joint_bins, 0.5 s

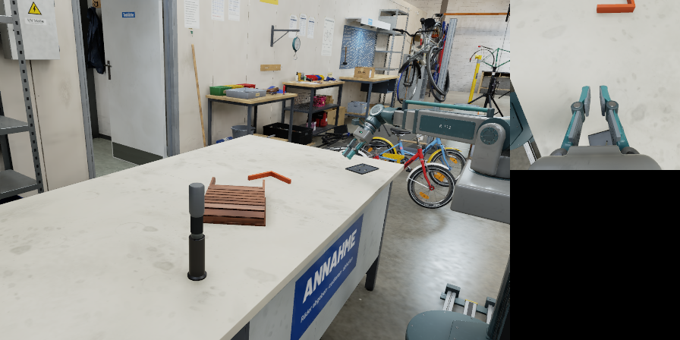R joints 28 87 41 40 39 -83 81, 608 -139 106, 36 52 -78, 89 -43 13, 15. Torso joints 580. Base. Camera 84 1434 540, 51 -80 -31, -83 -55 4

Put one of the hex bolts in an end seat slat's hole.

165 109 136 136 146 138 141 41 128 128 128 128
